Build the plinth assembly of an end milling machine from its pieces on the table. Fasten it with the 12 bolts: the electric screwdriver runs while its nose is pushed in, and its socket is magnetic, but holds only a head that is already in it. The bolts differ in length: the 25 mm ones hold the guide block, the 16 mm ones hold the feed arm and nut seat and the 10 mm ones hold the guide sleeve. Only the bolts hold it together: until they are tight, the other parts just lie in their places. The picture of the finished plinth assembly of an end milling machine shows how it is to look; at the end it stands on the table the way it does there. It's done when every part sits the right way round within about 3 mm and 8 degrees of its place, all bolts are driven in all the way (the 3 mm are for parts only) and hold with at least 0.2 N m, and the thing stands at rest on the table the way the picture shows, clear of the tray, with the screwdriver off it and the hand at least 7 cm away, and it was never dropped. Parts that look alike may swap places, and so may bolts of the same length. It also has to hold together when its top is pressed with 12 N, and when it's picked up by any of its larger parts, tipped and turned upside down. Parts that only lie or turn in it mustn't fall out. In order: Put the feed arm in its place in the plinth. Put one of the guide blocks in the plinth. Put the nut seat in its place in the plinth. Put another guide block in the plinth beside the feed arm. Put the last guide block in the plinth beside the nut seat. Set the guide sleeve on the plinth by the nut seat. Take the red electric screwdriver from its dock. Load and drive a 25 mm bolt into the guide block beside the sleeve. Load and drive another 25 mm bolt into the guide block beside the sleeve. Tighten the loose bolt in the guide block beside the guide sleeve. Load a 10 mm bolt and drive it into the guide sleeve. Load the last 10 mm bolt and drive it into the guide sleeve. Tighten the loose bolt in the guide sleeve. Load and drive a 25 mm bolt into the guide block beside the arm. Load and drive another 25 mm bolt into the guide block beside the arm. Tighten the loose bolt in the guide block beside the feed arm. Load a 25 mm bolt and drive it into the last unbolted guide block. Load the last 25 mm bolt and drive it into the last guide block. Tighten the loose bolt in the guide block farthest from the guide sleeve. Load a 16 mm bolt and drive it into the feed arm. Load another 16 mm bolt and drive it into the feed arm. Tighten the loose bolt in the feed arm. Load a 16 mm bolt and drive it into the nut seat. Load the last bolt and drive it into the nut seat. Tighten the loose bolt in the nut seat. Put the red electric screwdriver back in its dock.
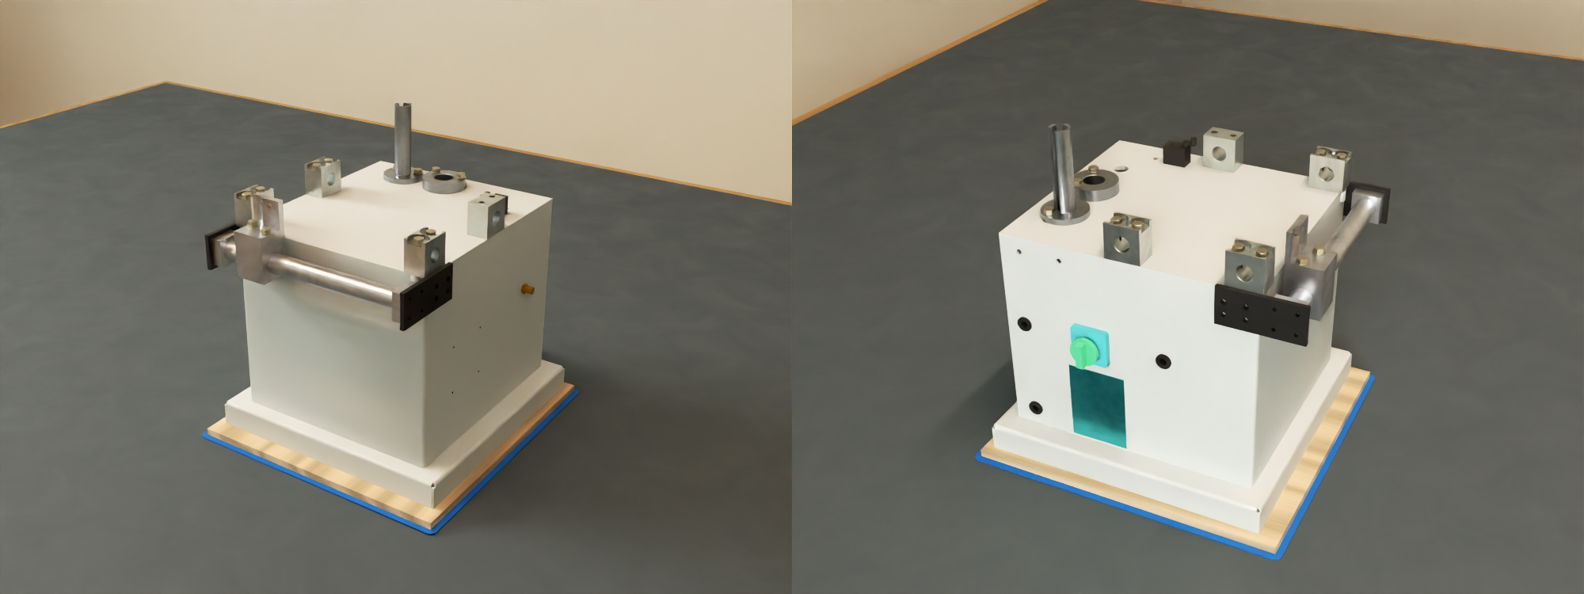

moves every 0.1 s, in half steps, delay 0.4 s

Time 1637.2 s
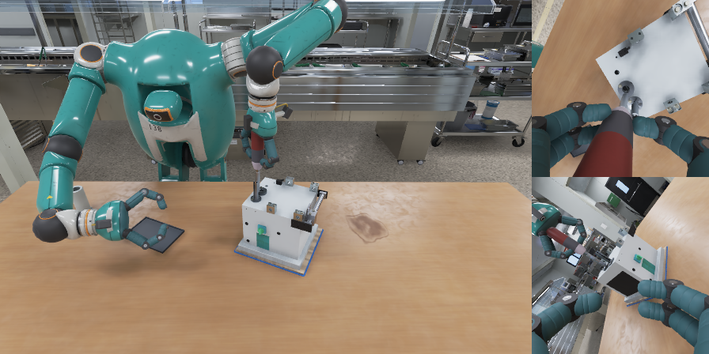C533 R442615383597507522508579439034t500474630i512525631m488525631e355601437 L496592408495599513553514416021t500519628i512483630m488478629e539516461

hold
hold
hold
hold
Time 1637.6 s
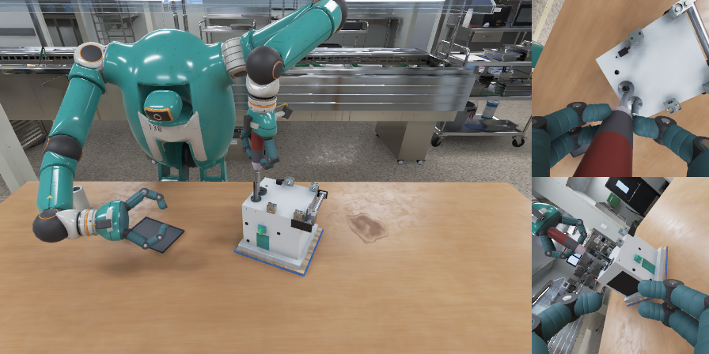C533 R442615383597507522508579439034t500474630i512525631m488525631e355601437 L496592408495599513553514416021t500519628i512483630m488479629e539516461

hold
hold
hold
L503508501
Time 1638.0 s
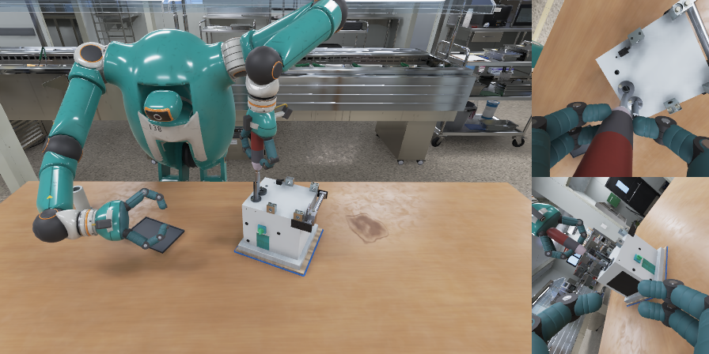C533 R442615383597507522508579439034t500474630i512525631m488525631e355601437 L496592408495599513553513416021t500519628i512483630m488479629e539516461

hold
hold
hold
hold
